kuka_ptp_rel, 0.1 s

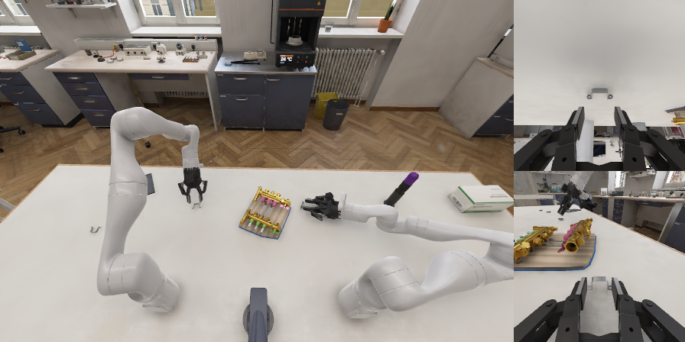R joints -76 97 -58 125 17 9 102, 442 -231 32, 40 86 -33, 91 -42 0, 37. L joints -9 63 -16 70 6 91 -14, 454 313 49, -68 -10 -73, 15 -99 0, 44. Camera -81 2 826, 68 2 -73, 3 -100 0

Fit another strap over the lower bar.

R: PTP_REL {A1 -0.25, A2 -3.36, A3 -1.34, A4 0.41, A5 -1.39, A6 1.28, A7 -1.89}
R: GRIP(70.5)
L: PTP_REL {A1 -0.29, A2 0.13, A3 0.11, A4 0.55, A5 -0.09, A6 -1.15, A7 -0.06}
